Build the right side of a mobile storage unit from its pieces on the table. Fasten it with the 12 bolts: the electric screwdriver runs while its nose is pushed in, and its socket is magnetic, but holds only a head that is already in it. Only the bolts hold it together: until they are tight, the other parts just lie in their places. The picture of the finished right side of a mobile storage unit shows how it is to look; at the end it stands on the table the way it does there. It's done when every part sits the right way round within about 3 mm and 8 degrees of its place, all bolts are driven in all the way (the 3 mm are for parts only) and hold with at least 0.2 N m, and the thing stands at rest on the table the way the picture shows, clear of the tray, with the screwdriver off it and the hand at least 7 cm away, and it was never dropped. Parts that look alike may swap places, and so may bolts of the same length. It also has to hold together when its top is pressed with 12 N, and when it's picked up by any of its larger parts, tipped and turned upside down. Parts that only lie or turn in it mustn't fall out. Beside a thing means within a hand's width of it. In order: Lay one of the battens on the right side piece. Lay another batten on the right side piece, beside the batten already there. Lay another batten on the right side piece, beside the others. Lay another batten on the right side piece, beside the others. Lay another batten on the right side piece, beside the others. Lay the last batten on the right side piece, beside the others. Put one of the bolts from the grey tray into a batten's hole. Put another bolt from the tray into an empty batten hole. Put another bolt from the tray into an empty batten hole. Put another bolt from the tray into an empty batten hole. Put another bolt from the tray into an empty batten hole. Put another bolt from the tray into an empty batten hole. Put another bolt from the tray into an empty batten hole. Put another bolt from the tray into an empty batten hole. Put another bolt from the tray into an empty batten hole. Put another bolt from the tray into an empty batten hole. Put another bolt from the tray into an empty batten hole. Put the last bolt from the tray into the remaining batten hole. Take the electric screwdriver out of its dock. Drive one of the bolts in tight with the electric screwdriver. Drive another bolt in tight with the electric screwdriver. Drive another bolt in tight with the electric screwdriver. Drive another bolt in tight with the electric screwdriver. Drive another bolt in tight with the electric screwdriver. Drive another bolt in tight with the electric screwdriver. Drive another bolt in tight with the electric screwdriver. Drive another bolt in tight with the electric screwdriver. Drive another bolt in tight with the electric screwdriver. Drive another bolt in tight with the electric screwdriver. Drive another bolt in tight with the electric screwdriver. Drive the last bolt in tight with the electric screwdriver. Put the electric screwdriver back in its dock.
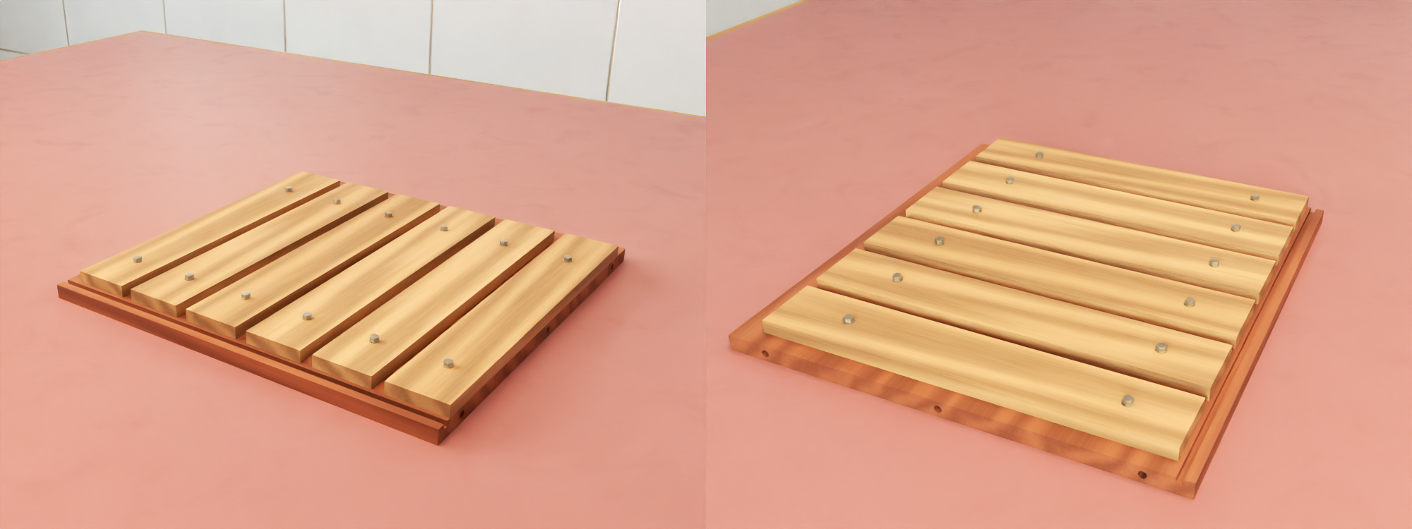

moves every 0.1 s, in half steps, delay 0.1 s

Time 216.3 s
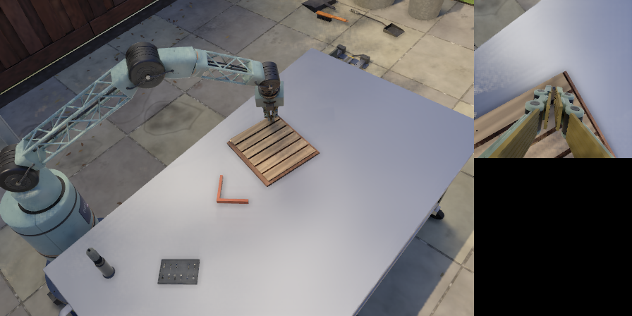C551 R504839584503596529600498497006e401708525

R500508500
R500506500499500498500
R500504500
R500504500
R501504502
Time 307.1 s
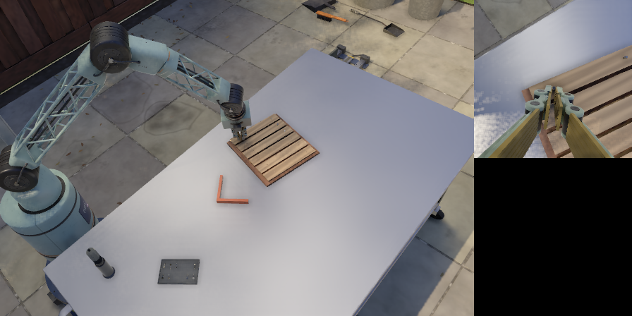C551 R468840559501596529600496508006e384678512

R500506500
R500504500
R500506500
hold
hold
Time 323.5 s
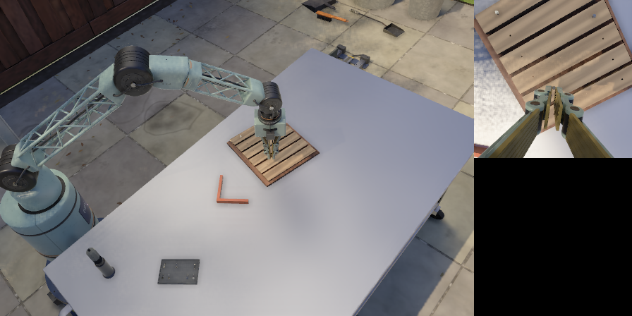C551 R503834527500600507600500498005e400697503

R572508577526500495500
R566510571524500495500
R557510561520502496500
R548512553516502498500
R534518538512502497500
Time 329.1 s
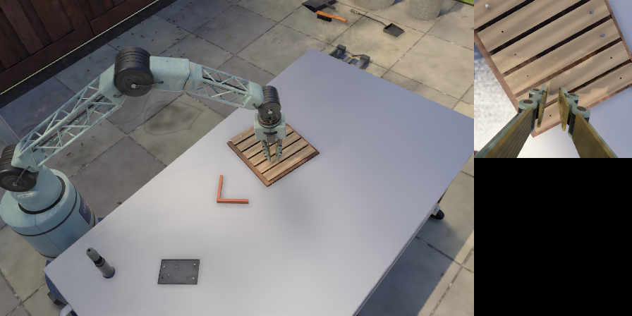C551 R501838522504600503600496498022e399696503

R428498417464500504500
R430498416464500504500
R433496417462500505500
R433498417462500505500
R432500415462500505500
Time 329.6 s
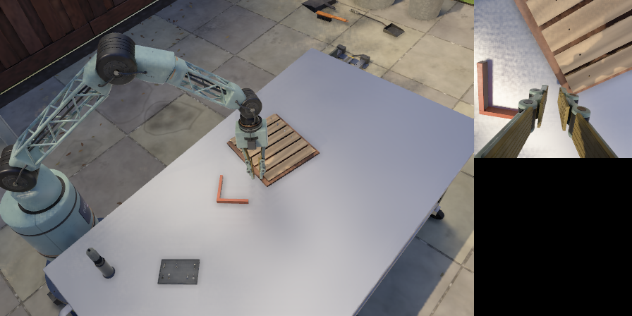C551 R483838499503597476600496500022e390683503

R431502412462500505500
R432498414462500505500
R434496415462500505500
R433500417464502504500
R433506417464502504500
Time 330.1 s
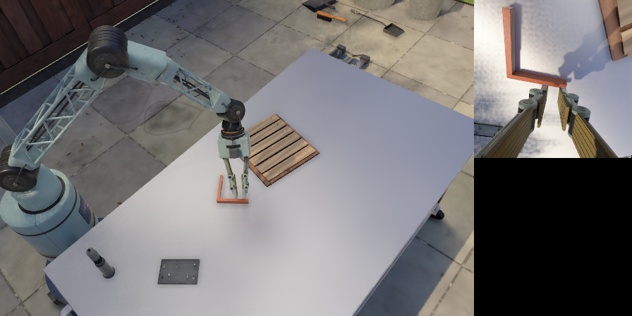C551 R465838477502586450600498501022e385677505

R434510415464502504500
R434512415464500504500
R435508417463500502500
R435504417465502502500
R436502416468502503500
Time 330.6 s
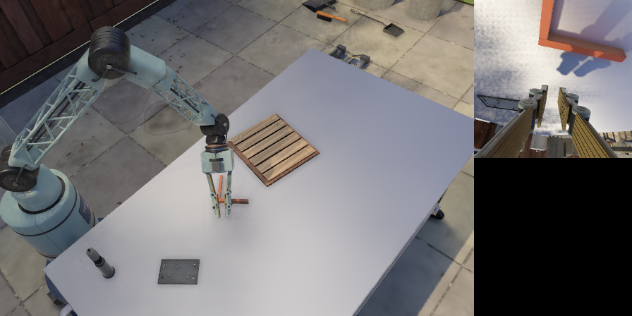C551 R448840455502569428600499502022e385678505

R434500415468502503500
R433500417470502502500
R433504419471500502500
R439506424475500501500
R448510434478502502500
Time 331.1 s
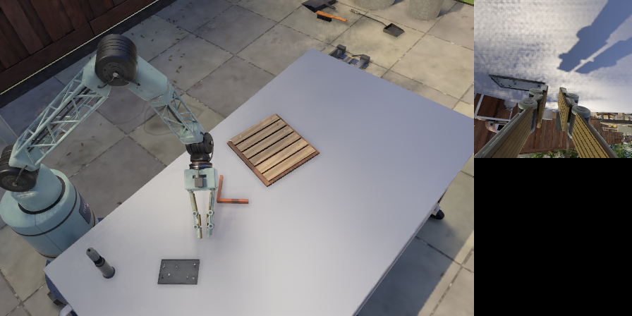C551 R431841433502551414600501502022e390682501

R460516449482502501500
R474520466486502502500
R487512483
hold
hold
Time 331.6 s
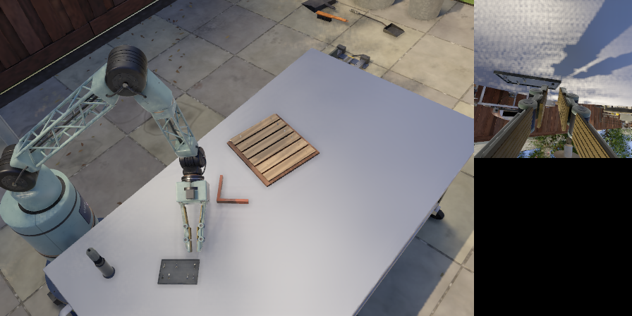C551 R423844423501542409600501502022e395690497

hold
hold
hold
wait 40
R500502494500500500488
R498506478500498500500
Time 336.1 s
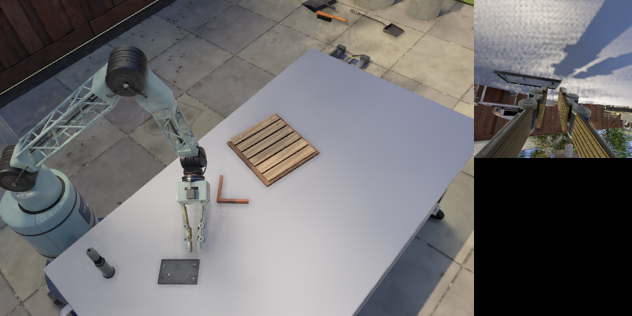C551 R423844423500542409600502501022e396690498

R497510459500494500500
R496510451500492500500
R498508457500492500500
R499508467
R500508479499496498500
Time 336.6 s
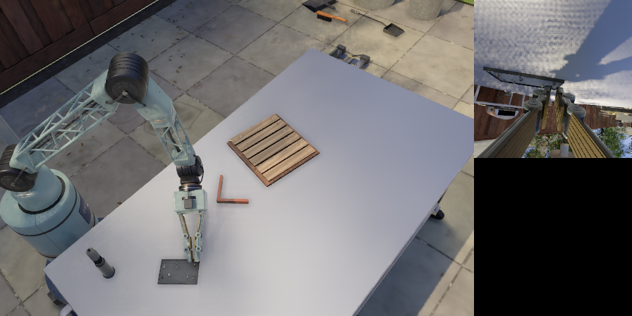C551 R422846413504542409600502506010e397691490

R499506490
R497502497
hold
R498500501
hold
hold
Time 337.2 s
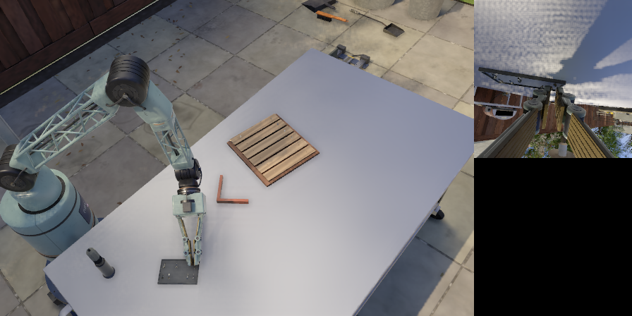C551 R422847411506541409600501507010e398692488

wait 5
R500502500
hold
R499504498
R498506499
hold
R500506500
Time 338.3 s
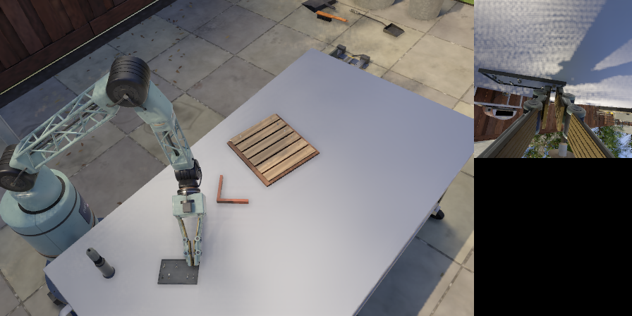C551 R422848410506541409600501507010e398693488

hold
R500504500501500502490
R500502500
hold
hold
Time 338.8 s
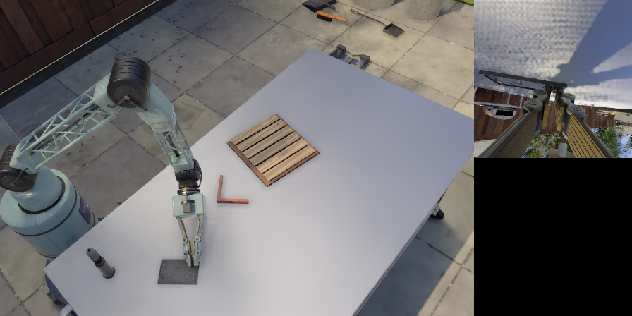C551 R421848410505541409600502507006e399693488

hold
hold
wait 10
R501494502502500499500
R504474505504500499500
R508456521506500500500
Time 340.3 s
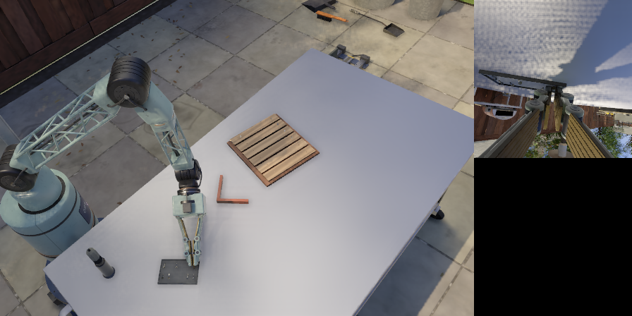C551 R422847411506542409600502507006e398693488

R518452547513502501500
R527462571519502501500
R534476588525502499500
R538486595527502501500
R538494595529502500500
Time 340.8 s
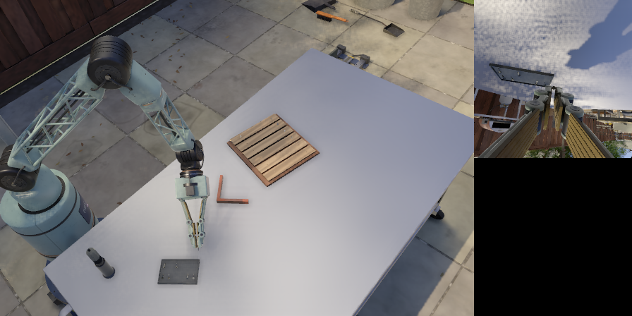C551 R427838427505554416600500506006e387679494

R540498595532502501500
R542500594535500500500
R542500596537500500500
R543496594537502498500
R544494596537502500500
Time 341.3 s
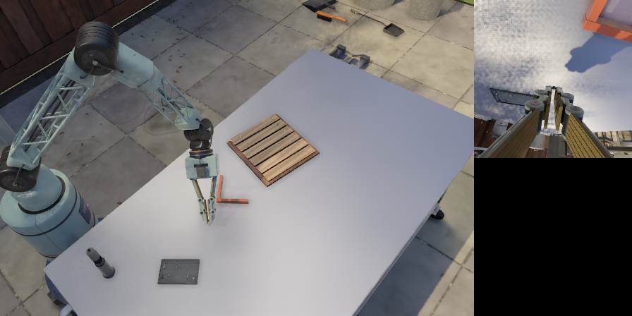C551 R438837452504573432600500505006e379670501

R542496596537500500500
R540498595537500500500
R538498595539502499500
R537498593539502499500
R535500594539500499500
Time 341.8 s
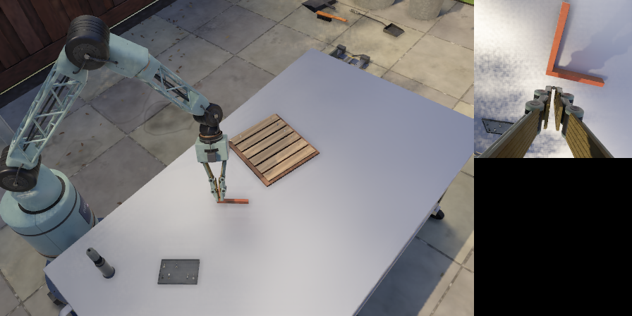C551 R448836477503590456600499503006e374665502

R534502596541500499500
R537502600540502501500
R539500601540502501500
R539500601540502501500
R538500597539502499500
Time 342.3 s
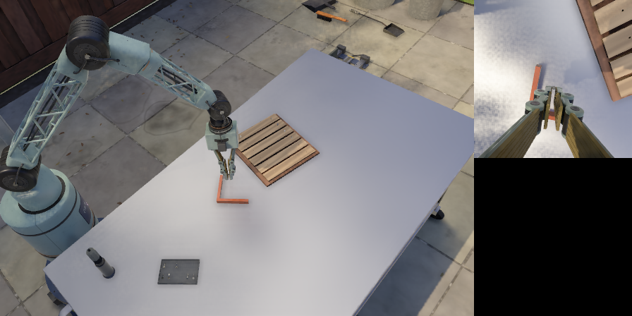C551 R457835504501599483600499502006e374666502

R538500597537502498500
R538504595537500498500
R538504595535500498500
R542506594533502499500
R540506588531502499500
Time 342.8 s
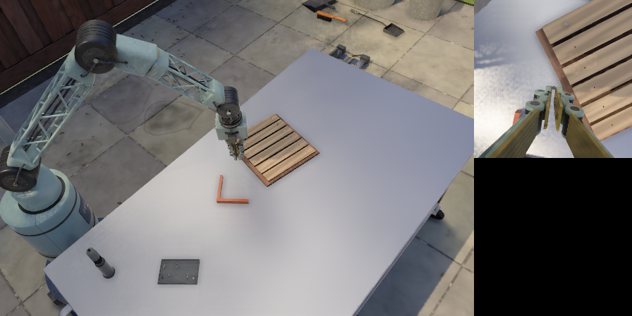C551 R466835529502599510600498500006e379670503

R537506577527502499500
R529506565522502498500
R524510554518500497500
R515518537514500498500
R510520522
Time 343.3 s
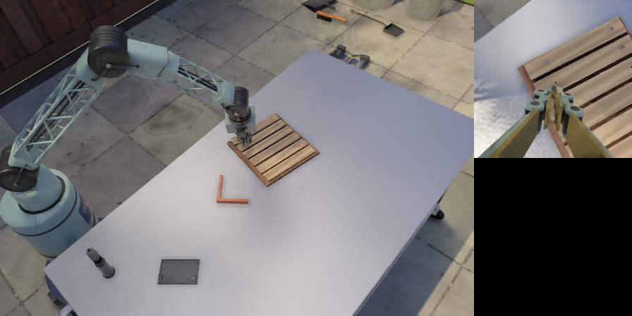C551 R474836546502596526600498500006e385677505

R505514511
hold
hold
hold
hold
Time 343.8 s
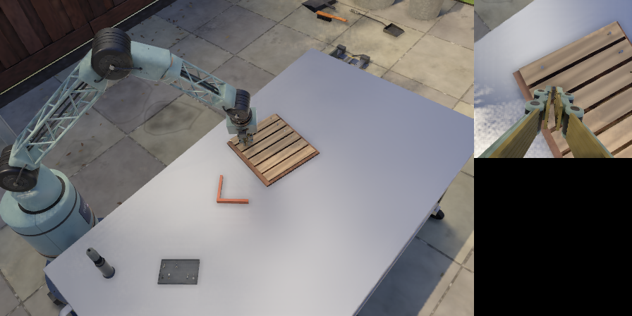C551 R475838548502596529600498499006e387679506

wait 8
R500504500
R498508501501500498500
R498510501501500496500
R498508501
R500508500
R498508501
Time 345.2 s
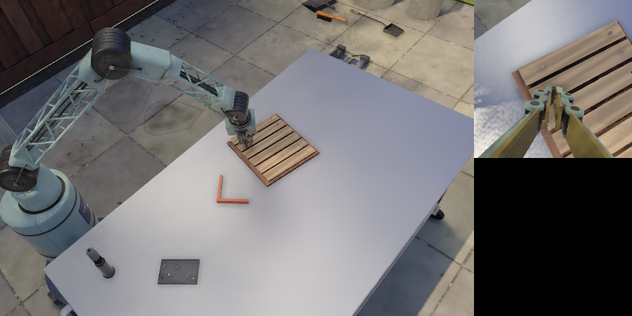C551 R475840549504595529600496499006e386679506

R498506501
R498504501
R501504502
R499504502
hold
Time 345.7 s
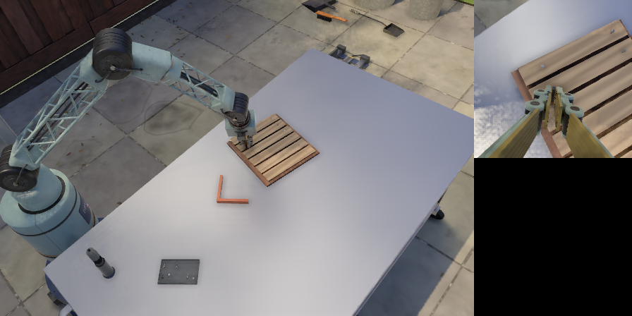C551 R475842549504596529600496499006e387680506

hold
hold
hold
hold
hold
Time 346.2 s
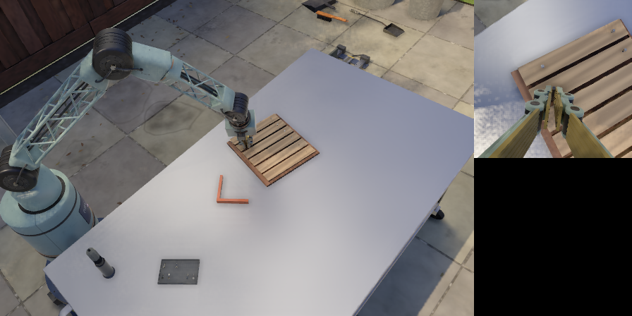C551 R474842549504596529600496499006e387680506

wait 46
R501502502500500500514
R501502502500500500506
hold
hold
R496494495501502502500
R491482482502506506500
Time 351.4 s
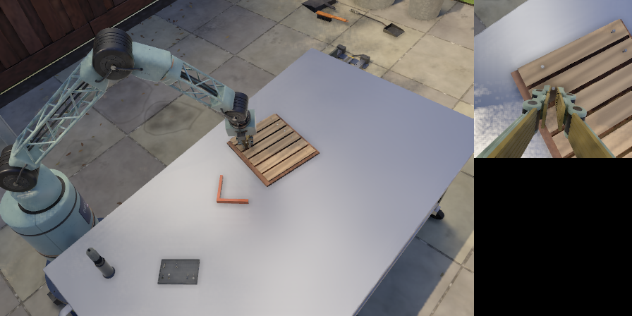C551 R474842549504596529600496499012e387680506

R482476459501512510500
R473482435501520518500
R467492420501526525510
R466500416502528529500
R464502419500528529500
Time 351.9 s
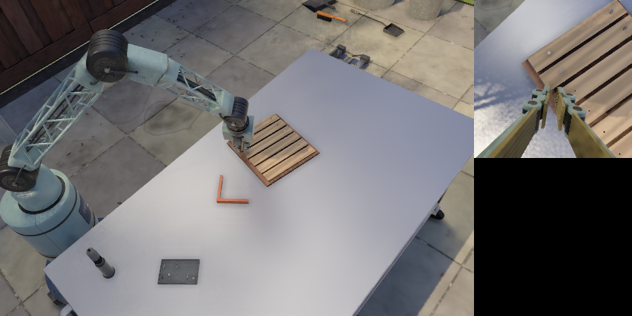C551 R469838537498596529599507485012e386677499

R462502419500530529500
R461502424500530529500
R462500426500528529500
R465502429499528532500
R468500432499528532500
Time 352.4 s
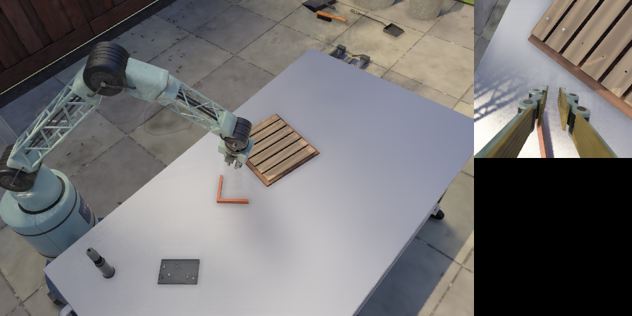C551 R460838517484593533587529460022e387678485

R473500435500528529500
R473500435500528529500
R469500436500530529500
R470502438500530529500
R470500440500528529500
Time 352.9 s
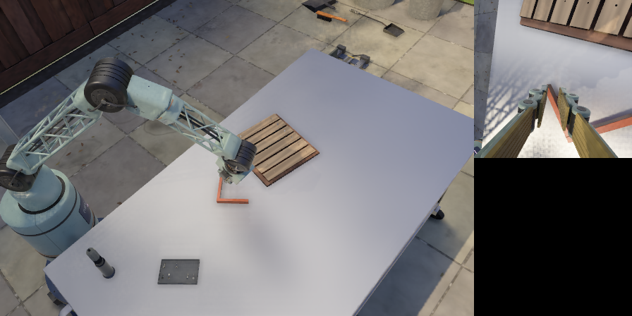C551 R453838500472587539564548440022e390683471

R474504439500528529500
R474506439502528529500
R472506439502528529500
R473502441501528527500
R473502443499530527500
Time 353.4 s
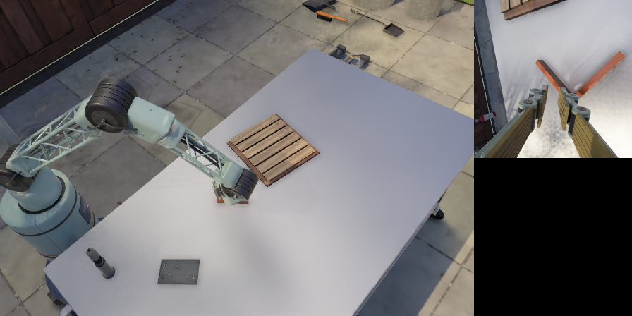C551 R446838484464579549533560427022e392689457

R475502443499530527500
R475502443502528529500
R477498440502528529500
R474500439501528527500
R470500440501528527500
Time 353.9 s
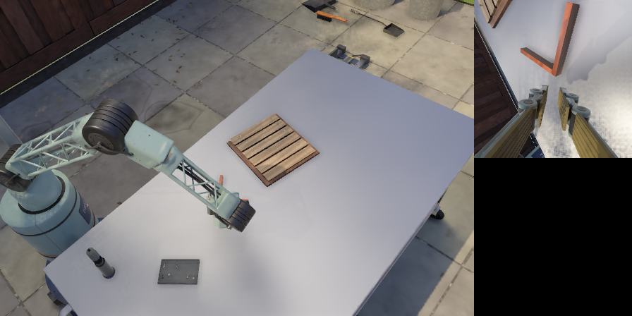C551 R440839469461570560497564423022e392695441

R468502440501528527500
R472504439499528527500
R474504439500528529500
R474502439502528529500
R472500439501530527500
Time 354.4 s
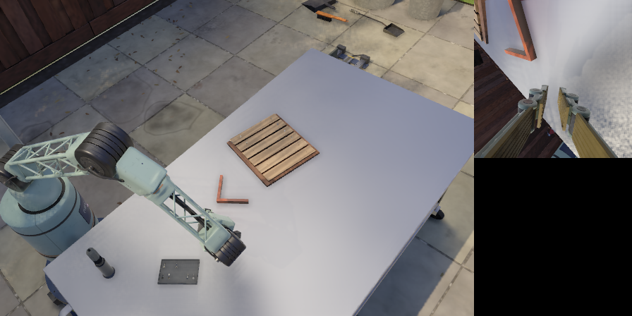C551 R433839453463561570462559429022e389700425

R470498440501530527500
R470498440501528527500
R471500435501528527500
R469498434501528527500
R470500432499528527500
